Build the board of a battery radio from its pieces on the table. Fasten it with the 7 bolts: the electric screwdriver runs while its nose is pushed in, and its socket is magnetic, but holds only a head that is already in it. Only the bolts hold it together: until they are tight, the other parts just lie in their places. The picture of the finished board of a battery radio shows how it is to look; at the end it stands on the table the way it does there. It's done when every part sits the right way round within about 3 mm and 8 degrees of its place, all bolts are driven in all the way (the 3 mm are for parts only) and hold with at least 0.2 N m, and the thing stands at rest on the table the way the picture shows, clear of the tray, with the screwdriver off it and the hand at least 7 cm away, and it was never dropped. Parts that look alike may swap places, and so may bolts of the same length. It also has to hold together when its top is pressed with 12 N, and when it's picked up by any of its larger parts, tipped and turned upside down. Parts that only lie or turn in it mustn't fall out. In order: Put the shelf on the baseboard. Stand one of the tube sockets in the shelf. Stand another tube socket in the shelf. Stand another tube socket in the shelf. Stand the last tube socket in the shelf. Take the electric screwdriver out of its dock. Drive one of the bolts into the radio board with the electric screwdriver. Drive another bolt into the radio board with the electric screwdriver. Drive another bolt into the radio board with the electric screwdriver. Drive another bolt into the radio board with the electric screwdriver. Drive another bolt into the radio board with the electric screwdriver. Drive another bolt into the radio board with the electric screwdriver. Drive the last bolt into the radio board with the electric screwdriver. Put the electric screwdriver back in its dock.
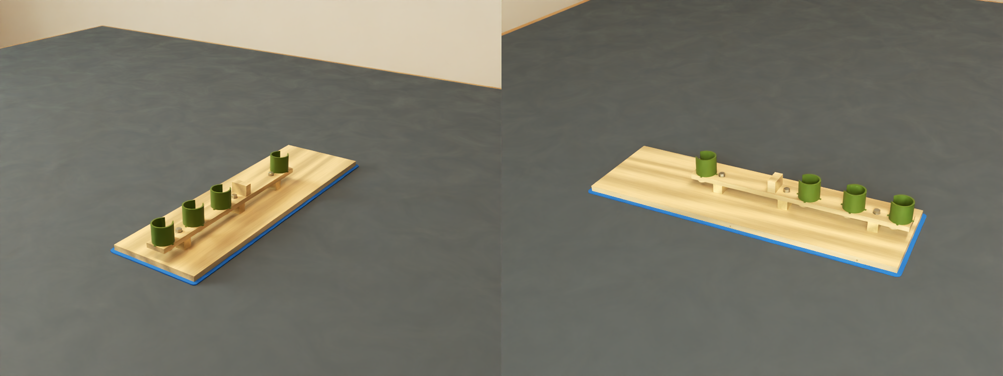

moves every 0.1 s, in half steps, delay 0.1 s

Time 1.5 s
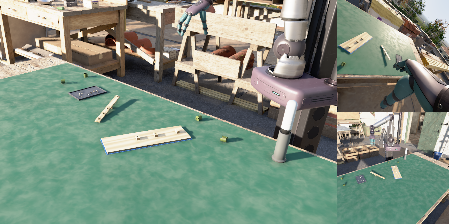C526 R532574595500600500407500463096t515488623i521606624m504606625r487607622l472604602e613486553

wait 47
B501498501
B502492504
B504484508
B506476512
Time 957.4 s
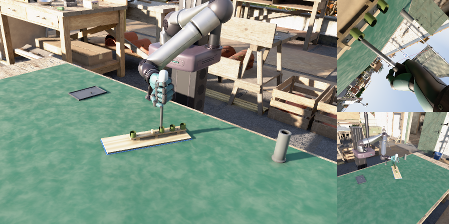C526 R495608486467504406594507467000t535565602i520539567m505537567r491532564l478531561e551543560

Rr499510492
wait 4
Rm501508490
R501498502
R501500502
R499504503503500501500
R498506501
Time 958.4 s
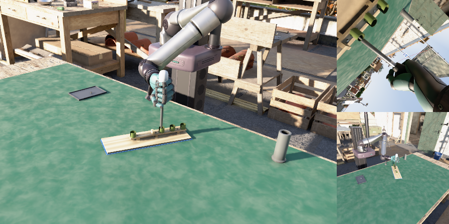C526 R495608486467504406594507467000t535565602i520539567m506537567r491532564l478531561e551543560

R498506501
R498506501m500508490
R499506503
R499506503
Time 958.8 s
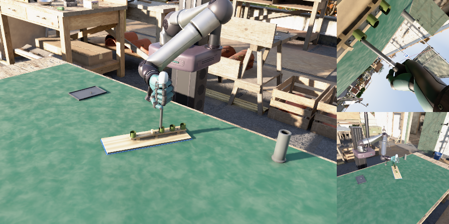C526 R495609485466505406594508467000t535565602i520539567m506537567r491532564l478531561e550544560

hold
R501504502m499508490
R501504502i502507490
hold
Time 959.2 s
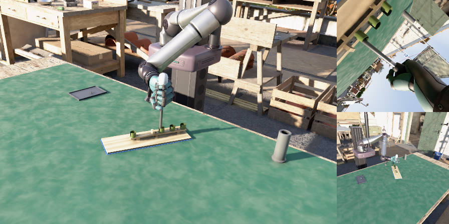C526 R495610485466505406594508467000t535565602i520539567m505537567r491532564l478531561e550545559

hold
hold
Ri501507490
hold
hold
hold
Rm500508489
Ri500507490
Rr500510492
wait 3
Rr499510492
hold
Rm501508490
hold
hold
Rr498510492
Rm500508490
hold
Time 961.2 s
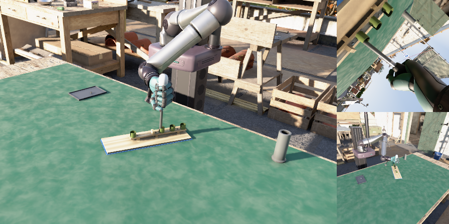C526 R495611485467505406594508467000t535565602i520539567m506537567r491532564l478531561e550545559

R499500503i501507490
R499502503
R499506503
R499506503
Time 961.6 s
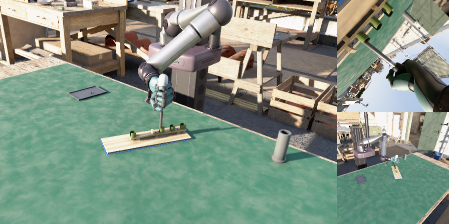C526 R495611485467505406594508467000t535565602i520539567m506537567r491532563l478531561e550545559

R499506503m499508490
R499506503
R499506503
hold
R500506504r499510492
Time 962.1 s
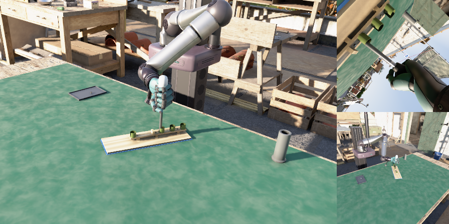C526 R495612485467505406594508467000t535565602i520539567m505537567r491532563l478531561e550546559

hold
Rm500508490
R500504504
R500506504
hold
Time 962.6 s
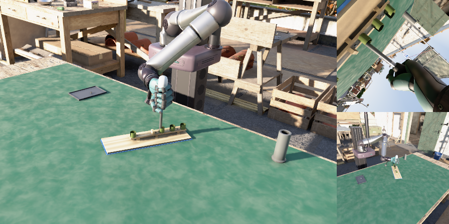C526 R495612485467505406594508467000t535565602i520539567m505537567r491532564l478531561e550546559

hold
Rm501508490r500510492
R499506503
hold
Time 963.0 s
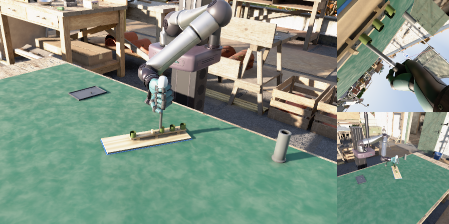C526 R495613485467505406594508467000t535565602i520539567m505537567r491532564l478531561e550546558

hold
R500506504
hold
Rr499510492
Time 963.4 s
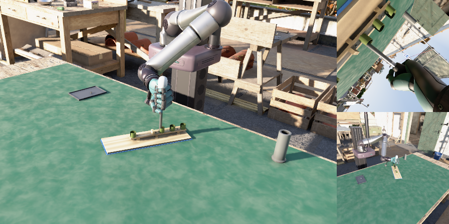C526 R495613485467506406594508467000t535565602i520539567m506537567r491532564l478531561e550547558

Rm500508490
R500506504
hold
R500506504
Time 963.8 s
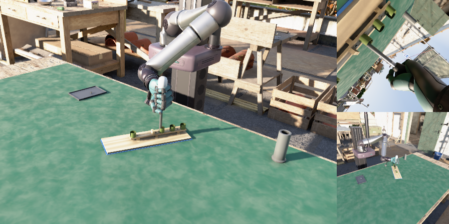C526 R495613485467506406594508467000t535565602i520539567m506537567r491532564l478531561e550547558

hold
R500506504r498510492
hold
R500506504m499508490
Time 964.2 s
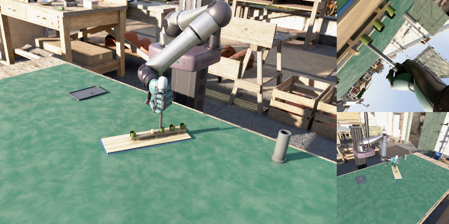C526 R494613485467506406594508467000t535565602i520539567m506537567r491532564l478531561e549547558

hold
R500508504
hold
hold
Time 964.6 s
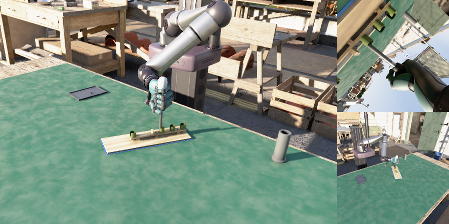C526 R494613485467506406594508467000t535565602i520539567m505537567r490532564l478531561e549547558

Rm500508490
R503506505r499510492
hold
hold
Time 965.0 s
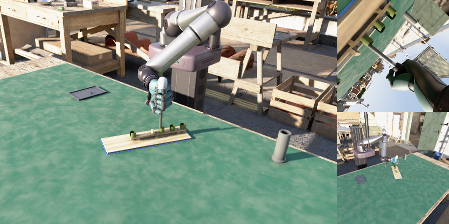C526 R494614485467506406594508467000t535565602i520539567m505537567r490532564l478531561e549547558

R501508506m501508490
Ri502507490
Rr500511492
R502508504
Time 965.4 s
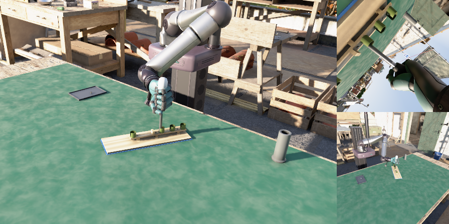C526 R495614485467505406594508467000t535565602i520539567m506537567r491532564l478531561e549547558

hold
R502508504i501507490
R501508506
hold
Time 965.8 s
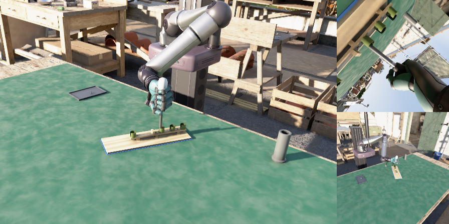C526 R495614485467506406594508467000t535565602i521539567m506538567r491532564l478531561e549548558

hold
Rm500508489r499510492
Ri500507489
Rr498510491l501508487
hold
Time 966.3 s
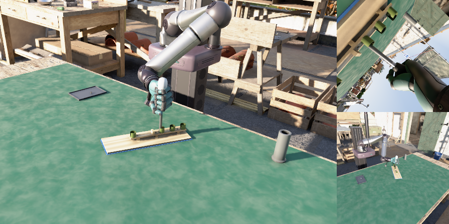C526 R495614485467506406594508467000t535565602i520539567m506538567r491532564l478531561e549548558

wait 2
Rm499508490
hold
R502506504
R502500504i501507489
R505492506496500502500
R518488513493500513500l501509488e529508512
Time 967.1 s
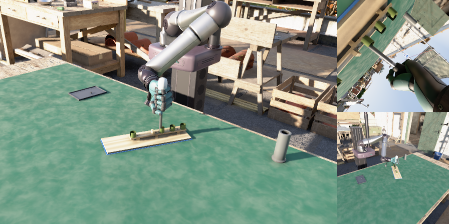C526 R495614485467506406594508467000t535565603i520539567m505537567r491532563l478531560e549547558

R531488520486500525500m500508490
R544490524483500538500r499511492
R550492528480500544500
R555496528479502547500m501508489
